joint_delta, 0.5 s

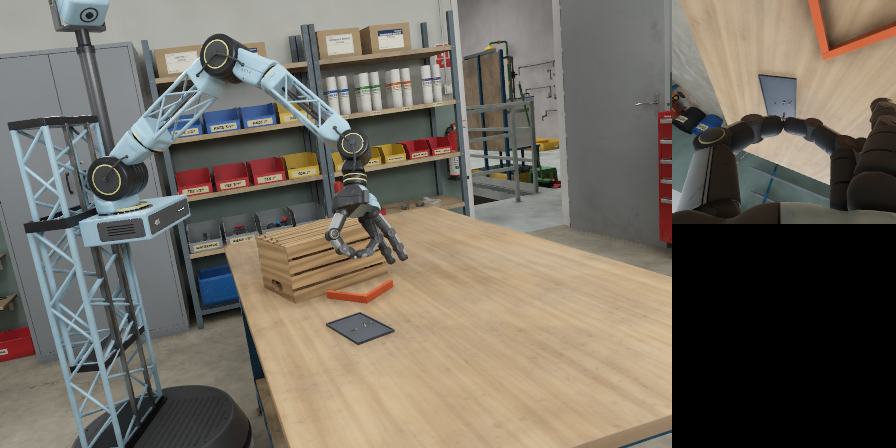R joints 5 50 -17 85 -18 46 -33, 772 -331 901, -9 -43 -90, 86 43 -29, 0, tips 0 -13 158, 30 115 165, 0 9 160, -30 115 165. Torso joints 505. Base. Camera 860 -1593 1250, -10 97 -20, 99 7 -13

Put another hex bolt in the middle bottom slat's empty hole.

R321498424524408589762500t500501499i500501500m500498499r500500500 T501 B500500500
